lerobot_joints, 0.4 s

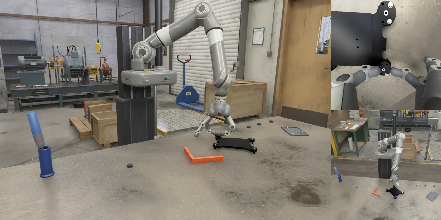R joints -55 54 -30 115 49 34 108, 465 223 28, -2 0 -100, -71 -70 2, 23, tips 0 -25 158, 30 105 171, 0 21 159, -30 105 171. Torso joints 815. Base. Camera 1361 -598 426, -85 48 -22, 49 87 0
{"j1.pos": -54.5, "j2.pos": 53.7, "j3.pos": -29.8, "j4.pos": 114.7, "j5.pos": 48.9, "j6.pos": 33.9, "j7.pos": 108.3, "grip.pos": 15, "thumb_x.pos": 0.0, "thumb_y.pos": -24.8, "thumb_z.pos": 157.7, "index_x.pos": 30.3, "index_y.pos": 105.5, "index_z.pos": 170.9, "middle_x.pos": 0.0, "middle_y.pos": 21.5, "middle_z.pos": 159.2, "ring_x.pos": -30.3, "ring_y.pos": 104.7, "ring_z.pos": 171.1, "t1.pos": 815.4, "forward.pos": 0.0, "left.pos": 0.0, "turn_left.pos": 0.0}

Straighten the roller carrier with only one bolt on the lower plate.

{"j1.pos": -54.2, "j2.pos": 54.2, "j3.pos": -29.4, "j4.pos": 114.5, "j5.pos": 49.4, "j6.pos": 33.5, "j7.pos": 108.0, "grip.pos": 5, "thumb_x.pos": 0.0, "thumb_y.pos": -22.4, "thumb_z.pos": 156.7, "index_x.pos": 30.3, "index_y.pos": 105.4, "index_z.pos": 171.0, "middle_x.pos": 0.0, "middle_y.pos": 18.4, "middle_z.pos": 158.1, "ring_x.pos": -30.3, "ring_y.pos": 104.8, "ring_z.pos": 171.0, "t1.pos": 815.4, "forward.pos": 0.2, "left.pos": 0.0, "turn_left.pos": 0.0}
